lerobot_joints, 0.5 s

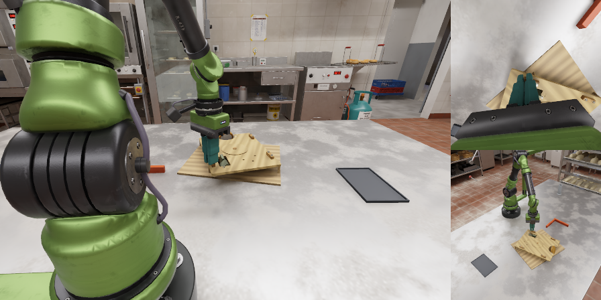R joints -3 18 -23 125 -1 46 9, 314 -98 62, -1 0 -100, 74 68 -1, 5. Camera -174 -122 314, 90 -2 -43, -3 -100 -1
{"j1.pos": -3.3, "j2.pos": 17.8, "j3.pos": -22.8, "j4.pos": 124.9, "j5.pos": -1.4, "j6.pos": 45.8, "j7.pos": 8.7, "grip.pos": 6}

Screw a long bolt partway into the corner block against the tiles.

{"j1.pos": -9.7, "j2.pos": 19.2, "j3.pos": -29.7, "j4.pos": 124.6, "j5.pos": 2.7, "j6.pos": 46.0, "j7.pos": 39.0, "grip.pos": 7}
